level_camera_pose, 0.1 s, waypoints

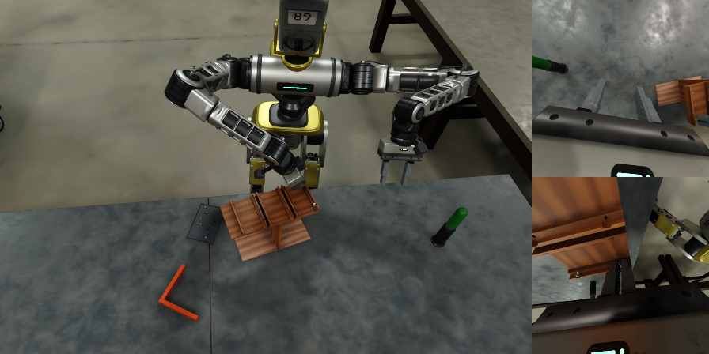R 133 904 697, 42 89 18, -37 -1 93, 5. L 394 818 644, -2 91 -42, -100 0 4, 50. Base. Camera 1880, 2 78 62, 100 -3 0
R533726424542589518463499593005 L599704411498591458400500504050 B500500500

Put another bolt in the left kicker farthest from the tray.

R533726424542589518463499593000 L599705411498591458400500505050
